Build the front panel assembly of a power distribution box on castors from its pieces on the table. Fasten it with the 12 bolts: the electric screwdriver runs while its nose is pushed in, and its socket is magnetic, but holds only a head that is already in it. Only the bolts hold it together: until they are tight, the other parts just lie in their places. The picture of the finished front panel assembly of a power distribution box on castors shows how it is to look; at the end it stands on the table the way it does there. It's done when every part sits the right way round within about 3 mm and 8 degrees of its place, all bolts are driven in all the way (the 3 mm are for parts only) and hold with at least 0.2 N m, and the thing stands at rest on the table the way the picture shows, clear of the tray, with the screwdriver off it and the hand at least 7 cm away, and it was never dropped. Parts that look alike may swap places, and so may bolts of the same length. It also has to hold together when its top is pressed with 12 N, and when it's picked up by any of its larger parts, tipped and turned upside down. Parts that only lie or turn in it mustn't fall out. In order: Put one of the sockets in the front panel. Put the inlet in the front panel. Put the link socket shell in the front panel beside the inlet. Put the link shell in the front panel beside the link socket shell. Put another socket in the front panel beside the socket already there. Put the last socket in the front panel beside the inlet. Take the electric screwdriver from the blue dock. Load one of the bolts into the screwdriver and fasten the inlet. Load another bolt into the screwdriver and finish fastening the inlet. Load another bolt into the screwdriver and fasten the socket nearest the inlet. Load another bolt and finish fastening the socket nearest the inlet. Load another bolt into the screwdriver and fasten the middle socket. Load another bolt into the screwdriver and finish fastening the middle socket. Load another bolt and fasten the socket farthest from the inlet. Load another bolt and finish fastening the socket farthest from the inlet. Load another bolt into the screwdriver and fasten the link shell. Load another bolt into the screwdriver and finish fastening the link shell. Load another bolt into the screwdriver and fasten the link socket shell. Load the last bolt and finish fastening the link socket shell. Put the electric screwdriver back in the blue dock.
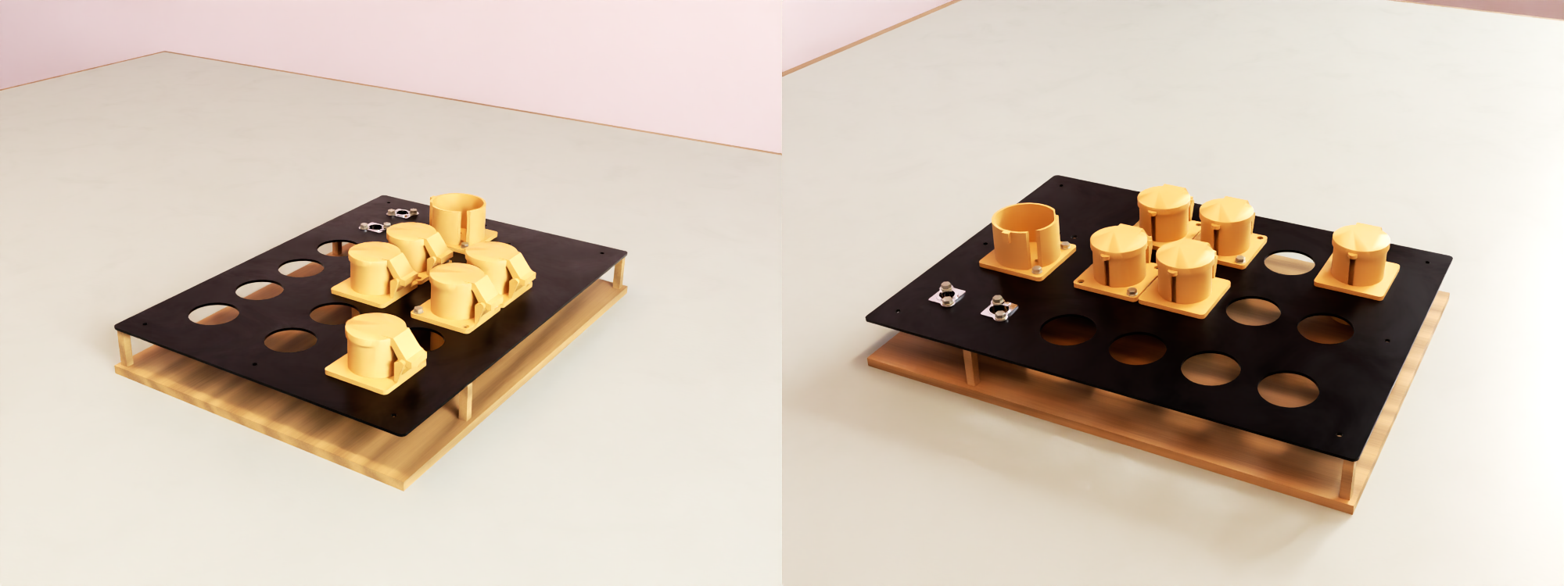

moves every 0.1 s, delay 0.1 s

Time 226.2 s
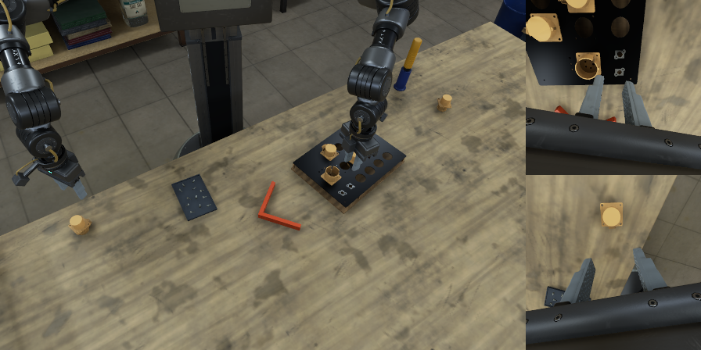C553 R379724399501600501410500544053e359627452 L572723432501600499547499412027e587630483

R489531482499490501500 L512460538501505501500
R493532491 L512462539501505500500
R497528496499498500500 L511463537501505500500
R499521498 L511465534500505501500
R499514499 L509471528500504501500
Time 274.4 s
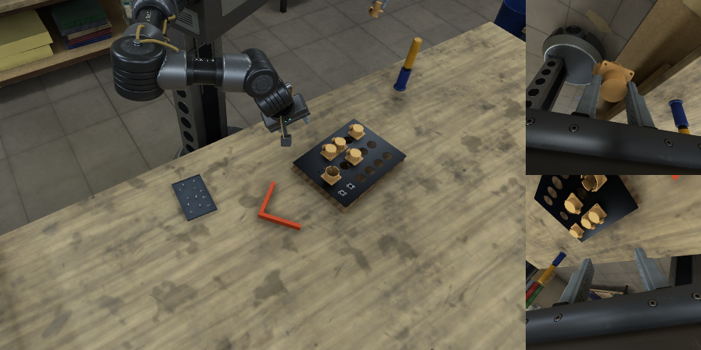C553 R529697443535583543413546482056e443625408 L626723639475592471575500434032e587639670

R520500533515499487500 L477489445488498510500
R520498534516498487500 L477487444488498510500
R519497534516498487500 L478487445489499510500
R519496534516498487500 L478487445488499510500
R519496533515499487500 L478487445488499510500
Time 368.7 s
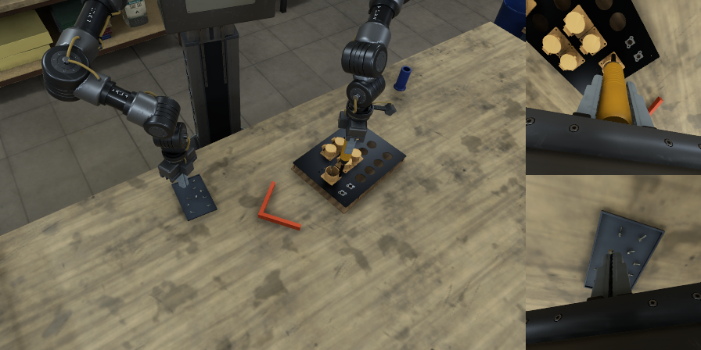C553 R448749427505600496551501586001e390652435 L568716438500600500488500401030e584620492

R520498503492473490500
R520497503492473490500
R521498504492473490500 L500505501
R521497503491473490500
R521497504491473491500e492503502
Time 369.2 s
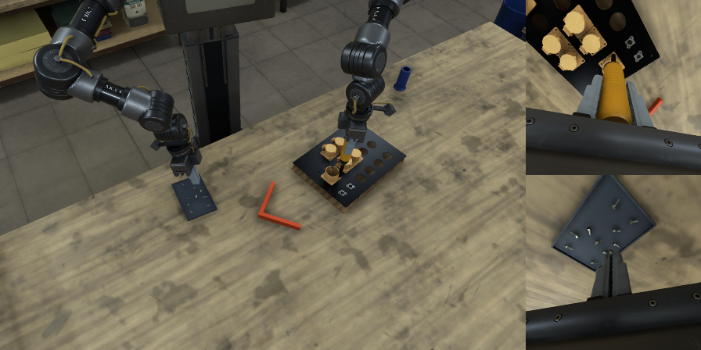C553 R458747428525596489509510599001e386652436 L567716438500600500488500401030e584620491

R522497504490473491500 L500505500e498501498
R522498504489474492500
R522497503487474492500 L500505500
R521498504486474492500
R522497505485475492500
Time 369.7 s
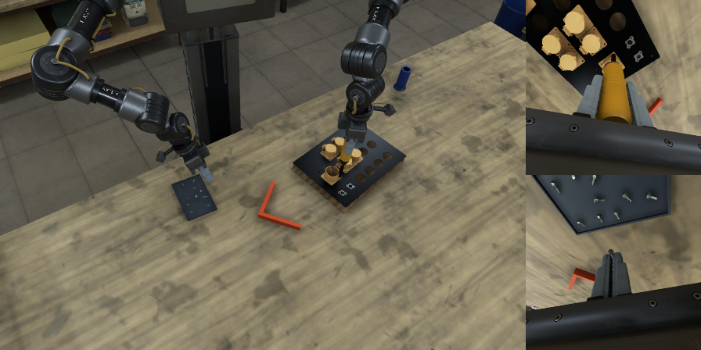C553 R468746430543589487467529590001e383654437 L567716438500600500488500401030e584620491

R522497505484476492500 L500505500
R523497505483477493500
R523496503481478493500e502507501 L500506500
R523496503480479493500
R522496503479480493500
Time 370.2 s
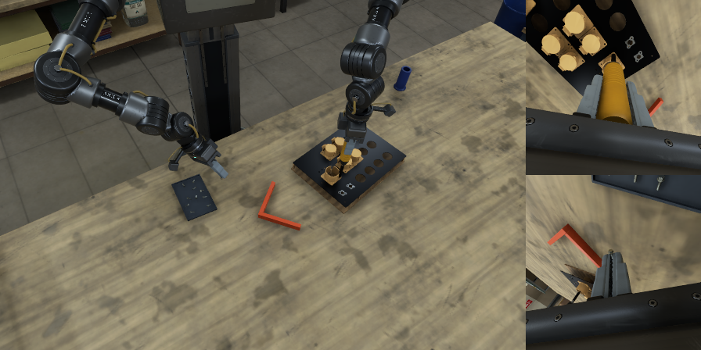C553 R479744432559579484441556558001e383659439 L567716438500600500488500401030e584620491

R522496504478481493500
R523495504477482493500
R523496505476483494500
R523496504475484495500e510513502
R523496504475484496500
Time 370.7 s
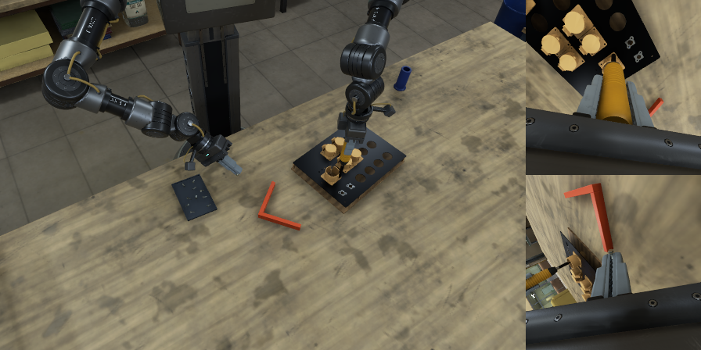C553 R490742434573565478436576512001e384665440 L567716438500600500488500401030e584620491

R523495503474486497500
R523496503473487498500
R523496503472489499500
R523496503472490500500
R524495504472492501500
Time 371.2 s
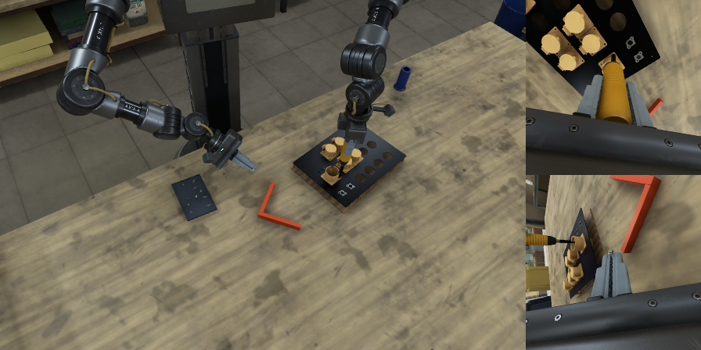C553 R502739436581550470442572462001e392672441 L567717438500600500489500401030e584620491

R524496503471493502500e526516504
R523496503471495502500
R522496503470496502500
R522496503470497502500
R523496503471497503500e524527517
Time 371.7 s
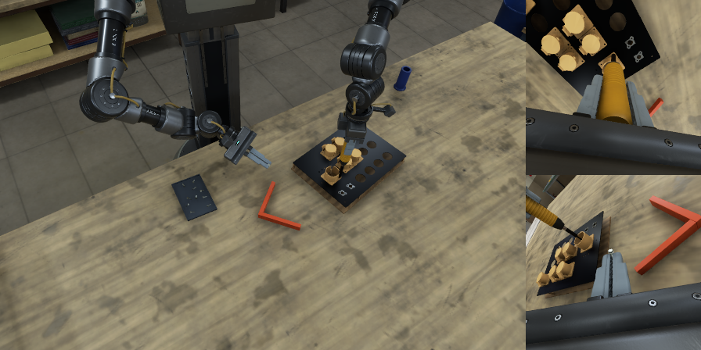C553 R513737437583536458446541427001e404681443 L567717438500600500488500401030e584620491

R522496503472498502500
R518496503476498502500
R512497502482498501500
R507498500489499501500e506510507
R504500500
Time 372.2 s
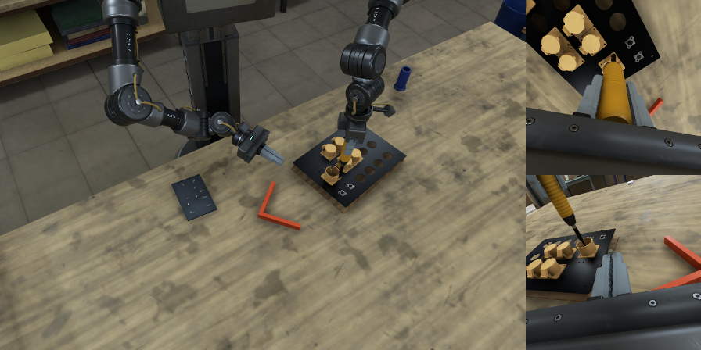C553 R522735439584520449448504415001e415690450 L567717438500600500488500401030e584620491

Re496508504
hold
hold
hold
hold
